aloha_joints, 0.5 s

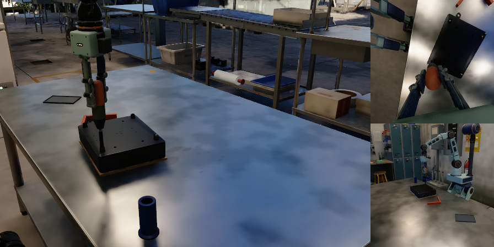R joints 26 11 8 107 1 63 -139, 432 -128 230, -1 3 -100, 86 51 1, 36. Torso joints 282. Base. Camera 85 -1018 532, 54 75 -38, 81 -59 -1
[0.448, 0.192, 0.132, 1.869, 0.010, 1.096, -2.420, 0.26, 0.282, 0.000, 0.000, 0.000]

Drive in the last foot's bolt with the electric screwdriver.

[0.450, 0.184, 0.136, 1.864, 0.009, 1.110, -2.455, 0.20, 0.281, 0.000, 0.000, 0.000]
